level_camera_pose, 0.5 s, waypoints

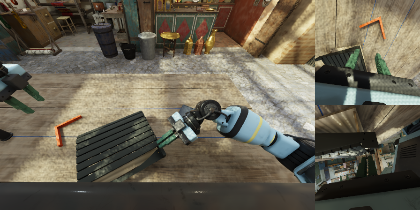R 14 394 143, -78 47 -41, 46 0 -89, 6. L -437 282 241, 0 100 0, -6 0 100, 46. Base. Head 0 50. Camera 539, 0 77 64, 100 0 0
R504599286422547459546500411006 L391571310500600500494500600046 B500500500 E500500

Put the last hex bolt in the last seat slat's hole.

R500601290422547459546500411000
